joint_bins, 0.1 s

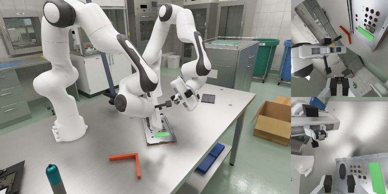R joints 30 13 -4 141 99 51 -94, 462 -45 148, 2 86 -51, 57 -43 -70, 25. L joints -23 21 38 140 91 61 -98, 480 79 166, -1 -97 -23, 51 20 -84, 9. Camera 964 -656 585, -64 65 -41, 73 69 -5

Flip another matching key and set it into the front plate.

126 133 123 128 134 152 126 81 130 136 131 125 135 133 126 0
